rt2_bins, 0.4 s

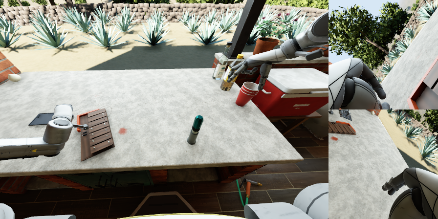R 539 -378 282, 0 0 -100, 64 77 0, 104, tips 9 -10 133, 26 112 135, 7 112 136, -11 43 71. L 567 517 76, 38 52 -76, -82 -20 -54, 1, tips 18 -38 122, 19 -63 124, 7 -47 80, -11 -44 71. Base. Camera 135 -4 550, 69 -3 -72, -4 -100 0

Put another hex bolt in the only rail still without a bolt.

0 128 128 128 128 128 128 1 128 128 128 128 128 128 128 128 128 128 128 128 135 158 126 94 127 174 253 128 128 128 128 128 128 128 128 128 128 128 128 128 128 128
